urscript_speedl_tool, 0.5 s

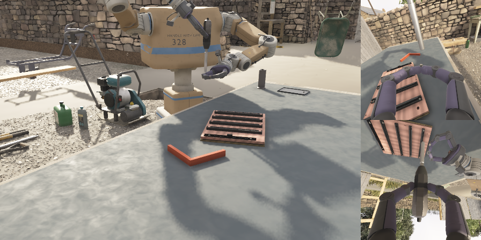R 97 99 1308, 67 74 -11, 13 2 99, 22, tips 0 -20 146, 0 19 145. L 123 274 1326, -47 13 -87, -85 18 49, 0, tips 0 7 130, 0 -5 130. Base. Camera 1196, 0 33 95, 100 0 0

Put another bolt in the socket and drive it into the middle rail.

speedl(in_tool([0.001, 0.000, 0.000, 0.00, 0.00, 0.00]), a=5) # right
rq_move(241) # right
set_thumb([0.000, 0.000, 0.000]) # right
set_index([0.000, 0.000, 0.000]) # right
speedl(in_tool([-0.103, 0.026, 0.061, 0.02, 0.19, -0.31]), a=5) # left
rq_move(255) # left
set_thumb([0.000, 0.000, 0.000]) # left
set_index([0.000, 0.000, 0.000]) # left
set_base([0.000, 0.000, 0.000])
